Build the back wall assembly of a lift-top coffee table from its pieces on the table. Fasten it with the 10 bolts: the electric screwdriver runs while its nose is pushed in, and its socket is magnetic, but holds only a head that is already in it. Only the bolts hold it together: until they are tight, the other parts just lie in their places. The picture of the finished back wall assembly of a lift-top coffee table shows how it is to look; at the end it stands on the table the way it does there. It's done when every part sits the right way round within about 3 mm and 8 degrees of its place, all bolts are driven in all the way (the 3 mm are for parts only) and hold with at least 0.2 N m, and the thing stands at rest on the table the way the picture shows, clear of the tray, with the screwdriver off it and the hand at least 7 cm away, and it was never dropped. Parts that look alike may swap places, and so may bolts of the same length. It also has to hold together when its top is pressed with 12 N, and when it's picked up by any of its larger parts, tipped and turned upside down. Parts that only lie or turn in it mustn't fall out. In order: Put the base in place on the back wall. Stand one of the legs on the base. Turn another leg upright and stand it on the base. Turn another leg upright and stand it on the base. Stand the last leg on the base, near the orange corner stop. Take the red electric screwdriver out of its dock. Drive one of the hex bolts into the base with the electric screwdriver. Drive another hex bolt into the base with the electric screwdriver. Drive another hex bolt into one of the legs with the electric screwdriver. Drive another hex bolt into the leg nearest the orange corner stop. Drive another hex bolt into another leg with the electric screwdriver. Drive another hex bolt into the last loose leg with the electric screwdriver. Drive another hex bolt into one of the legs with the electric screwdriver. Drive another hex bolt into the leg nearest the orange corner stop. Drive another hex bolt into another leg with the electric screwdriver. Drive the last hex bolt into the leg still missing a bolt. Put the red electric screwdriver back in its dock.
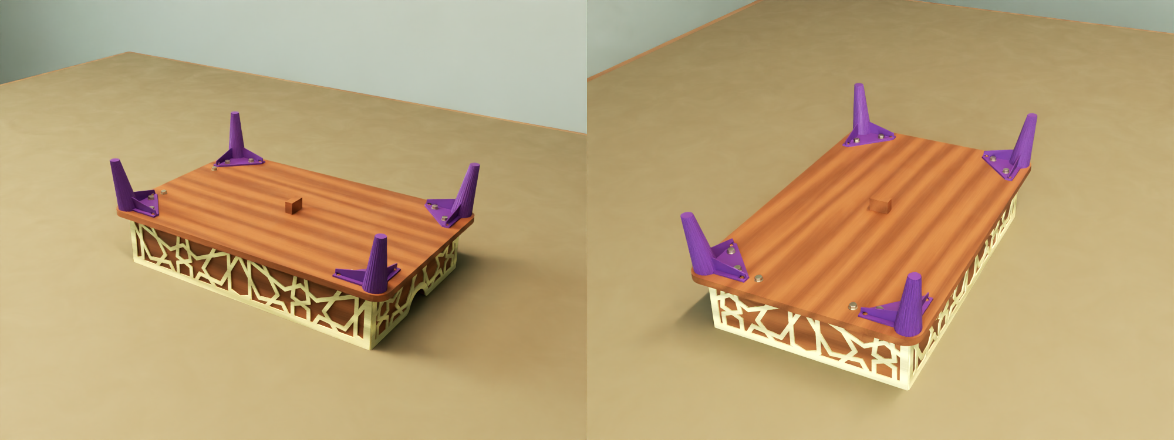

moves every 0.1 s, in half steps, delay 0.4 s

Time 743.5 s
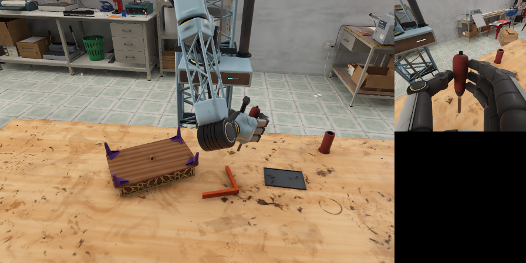C534 R552622454554530578578517439029t500473675i530525677m500526677r470524678e492515475

R553530434501530484500
R544534450500524487500
R528530472
R517526489498508496500
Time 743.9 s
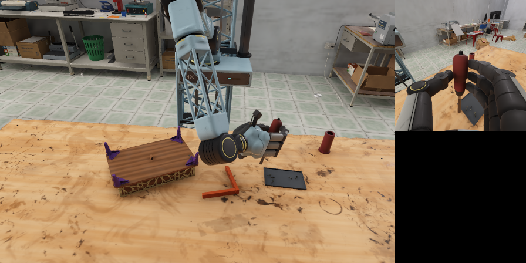C534 R567626438575522562562508422029t500473675i530525677m500526677r470524678e489524470

R509516500
hold
hold
hold
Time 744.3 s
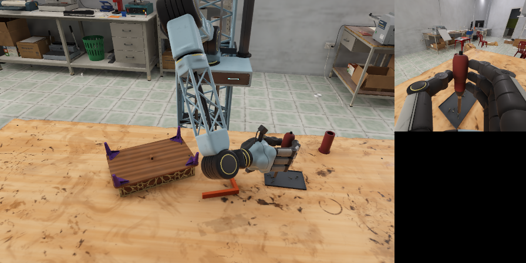C534 R575632429584516553553504415029t500473675i530525677m500526677r470524678e488535465

hold
hold
hold
hold
R500498500
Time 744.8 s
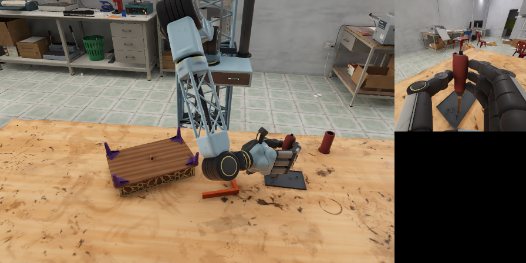C534 R576634429584516551552503414029t500473675i530525677m500526677r470524678e487536464

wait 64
R500502500
R502506499
R503514501
R503518501
R503518501
R500512500
R500508500
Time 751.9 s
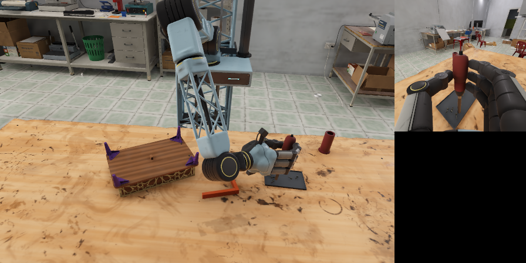C534 R576635429584516551552503414029t500473675i530525677m500526677r470524678e488537464

R498504501
hold
R497500504
R497500506
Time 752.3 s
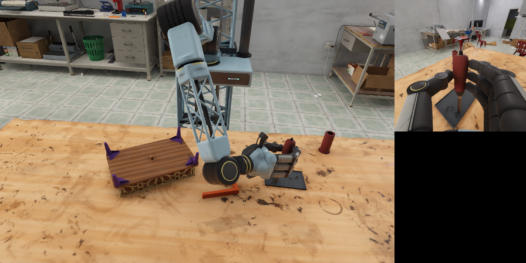C534 R577638429584516551552503414029t500473675i530525677m500526677r470524678e488540463

R495500507
R496498509
R495498507
R495498507
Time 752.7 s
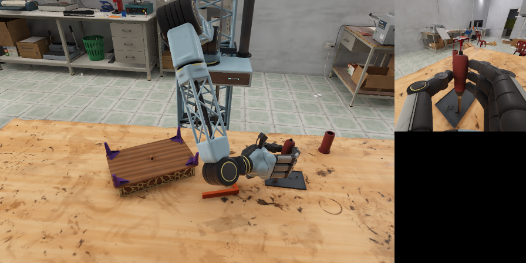C534 R576639429584516551552503414029t500473675i530525677m500526677r470524678e488540463

R495500507
R493500508
R492498506
R494498505
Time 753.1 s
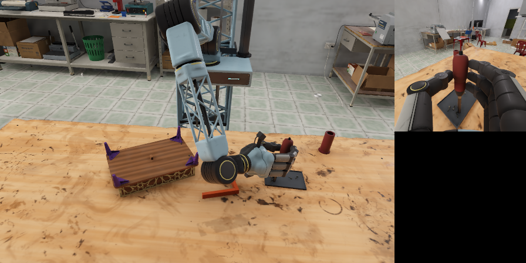C534 R575639431584516551551503414029t500473675i530525677m500526677r470524678e487539463

R496498505
R496500502
hold
hold
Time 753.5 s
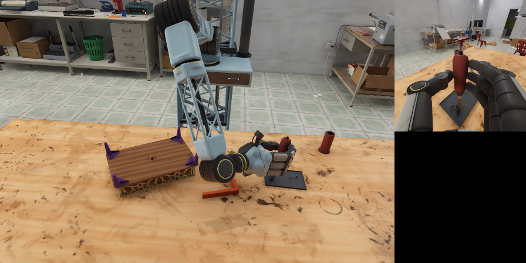C534 R574639432584516551551503414029t500473675i530525677m500526677r470524678e486538464

R503498501
hold
hold
hold
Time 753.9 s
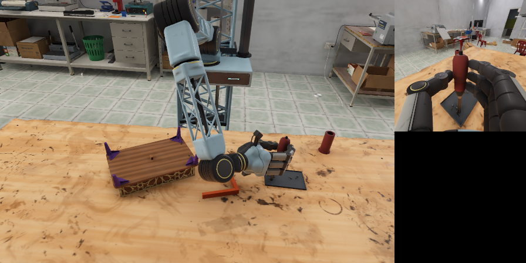C534 R574639433584516551551503414029t500473675i530525677m500526677r470524678e485538464

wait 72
R500492500
R500486500r500490497
R500484500
R500486500
R500490500
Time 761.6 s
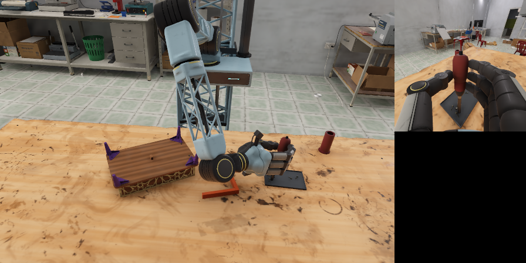C534 R574639433584516551552503414029t500473675i530525677m500526677r470524678e486538464

hold
hold
hold
hold
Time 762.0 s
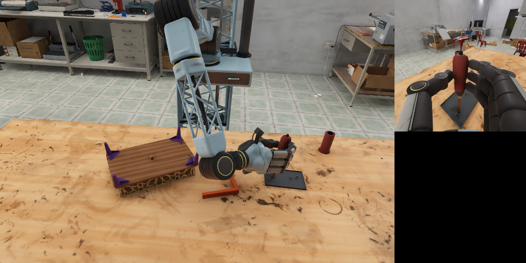C534 R574636433584516551551503414029t500473675i530525677m500526677r470524678e485536465

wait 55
R503494501
R510486502
R532482506e522486502
R557480511
R577488514
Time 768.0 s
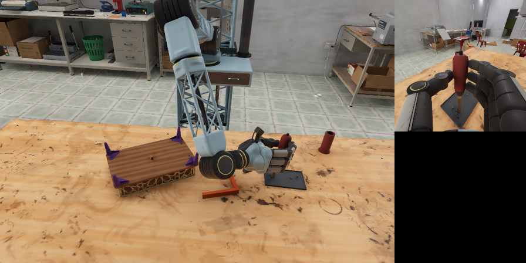C534 R574636433584516551552503414029t500473675i530525677m500526677r470524678e485536465

R580494515
R564504510
R542508507
R520508503
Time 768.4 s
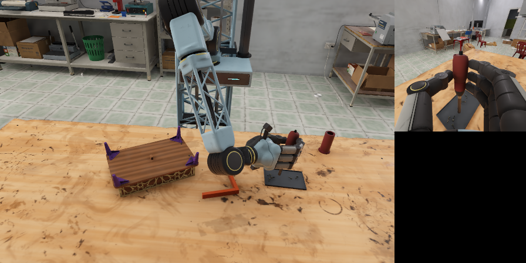C534 R582632434584516551552503414029t500473675i530525677m500526677r470524678e489534465

R507504501
hold
hold
hold
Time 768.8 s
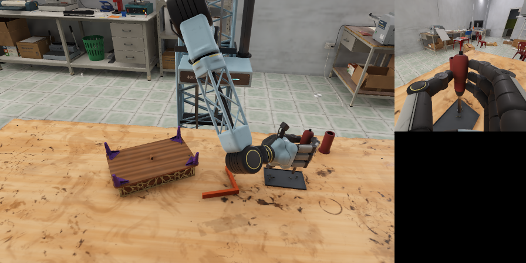C534 R594634436584516552552503415029t500473675i530525677m500526677r470524678e495534464

hold
hold
hold
hold
R500498500502500499500
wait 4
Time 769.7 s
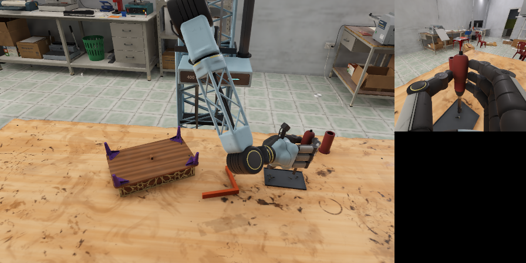C534 R594634436584516551552503414029t500473675i530525677m500526677r470524678e495535464

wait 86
R500502500
R500508500
R503514501
R503518501
R503516501
R500512500
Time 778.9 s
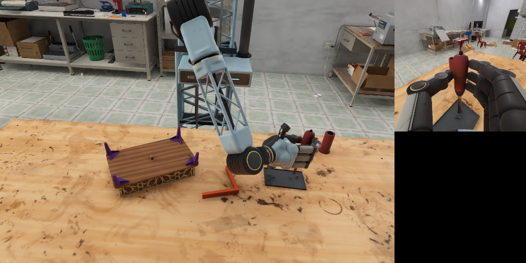C534 R595634436584515551552504414029t500473675i530525677m500526677r470524678e495535464

R501508502
R501506502
R498502501e506498499
R496500497
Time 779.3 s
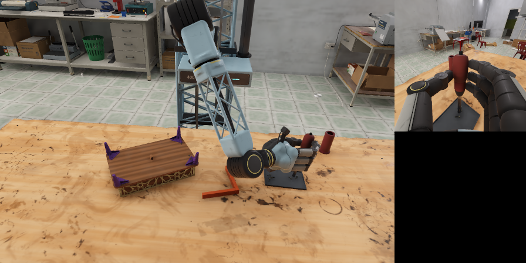C534 R595637436584515552552504414029t500473675i530525677m500526677r470524678e496538462

R495498496
R493498495
R492498493
R492498493
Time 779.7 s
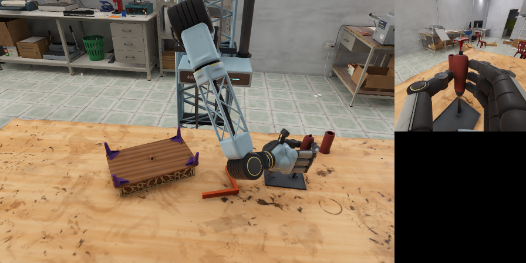C534 R595639436584515551552504414029t500473675i530525677m500526677r470524678e496539462

R493498495
R491498496
R492498497
R494500497
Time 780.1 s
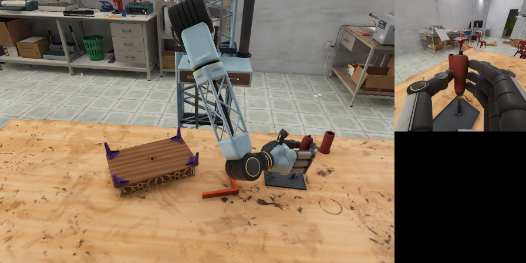C534 R594639435584515551552504414029t500473675i530525677m500526677r470524678e496539462

hold
hold
hold
R501498502
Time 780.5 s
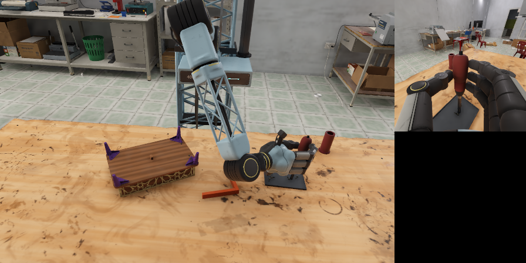C534 R592639434584515551551504414029t500473675i530525677m500526677r470524678e495539462

hold
hold
hold
hold
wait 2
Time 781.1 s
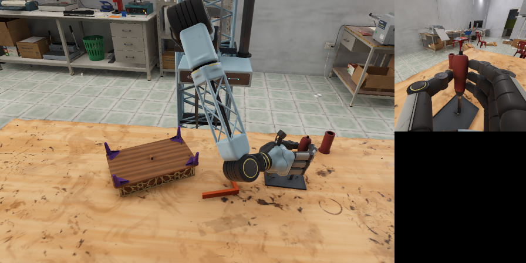C534 R592639434584515551552504414029t500473675i530525677m500526677r470524678e495539462

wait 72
R501500502
R500500504
R497498504
R496498500
hold
hold
hold
R503498501
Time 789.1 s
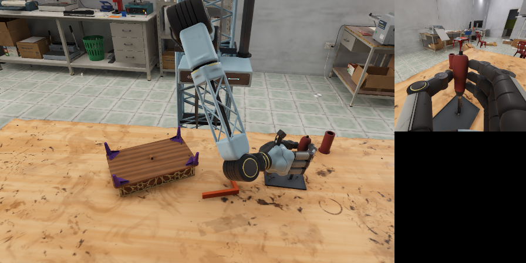C534 R592639434584515551551504414029t500473675i530525677m500526677r470524678e495539462

hold
hold
hold
hold
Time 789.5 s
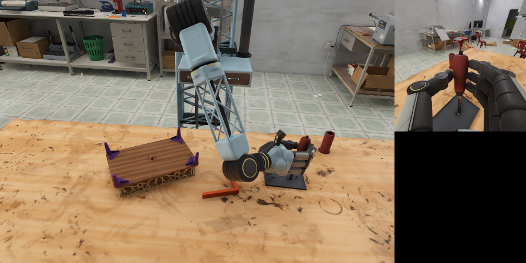C534 R592639434584515551552504414029t500473675i530525677m500526677r470524678e495539462

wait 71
R498498501
hold
R496498500
R493498499
hold
R497500499
hold
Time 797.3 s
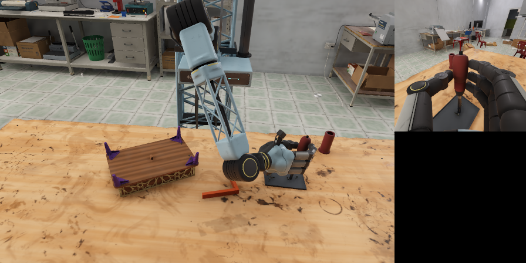C534 R592639434584515551552504414029t500473675i530525677m500526677r470524678e495539462

R502500499
R503498501
hold
hold
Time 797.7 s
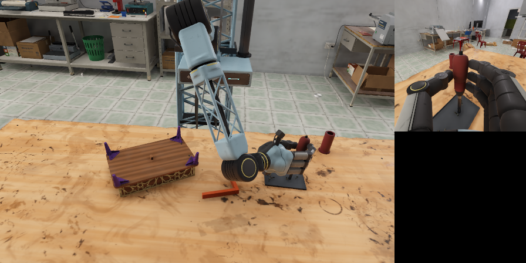C534 R591639434584515551551504414029t500473675i530525677m500526677r470524678e494539462

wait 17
Rt500519493m500489496
hold
hold
hold
hold
hold
hold
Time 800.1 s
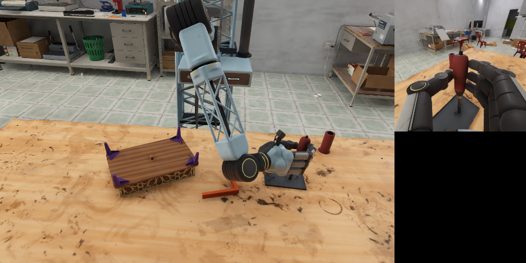C534 R591639434584515551552504414029t500473675i530525677m500526677r470524678e495539462

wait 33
Rm500489497
hold
hold
hold
hold
hold
hold
hold
hold
hold
hold
hold
hold
hold
hold
R497498499
R494498501
R491498500
R491500500
R493500499
hold
hold
R502498499
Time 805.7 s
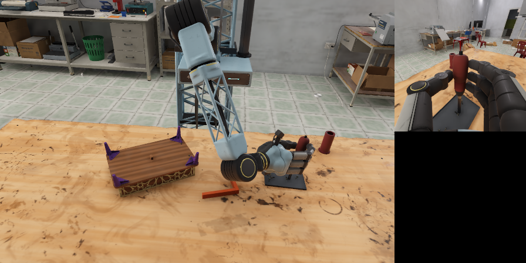C534 R590639434584515551551504414029t500473675i530525677m500526677r470524678e494539462

hold
hold
hold
hold
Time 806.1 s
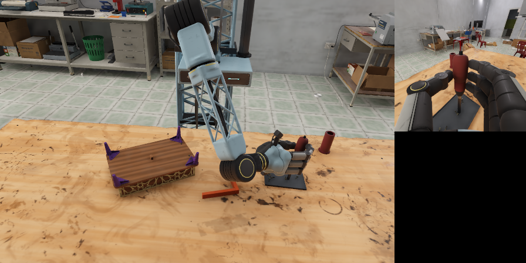C534 R590639434584515551552504414029t500473675i530525677m500526677r470524678e494539462

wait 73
R500496500
R501490502
R501484502
R500484500
R501486497501502502500
R503488496502504504500
R508490489506510508500
